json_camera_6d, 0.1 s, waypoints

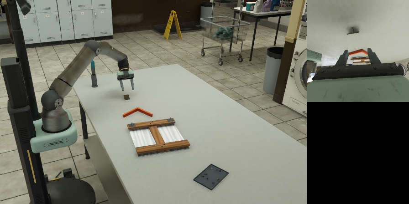R -174 -92 2024, 20 95 -23, 95 -14 28, 60. Base. Camera 919, 0 -89 -45
{"arm": {"position": [-0.174, -0.092, 2.024], "rotation": [-0.235, 0.278, 0.931, 0.950, -0.136, 0.280], "gripper": 0.060}, "base": [0.000, 0.000, 0.000]}

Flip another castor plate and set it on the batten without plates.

{"arm": {"position": [-0.185, -0.084, 2.042], "rotation": [-0.279, 0.316, 0.907, 0.923, -0.173, 0.344], "gripper": 0.060}, "base": [0.000, 0.000, 0.000]}
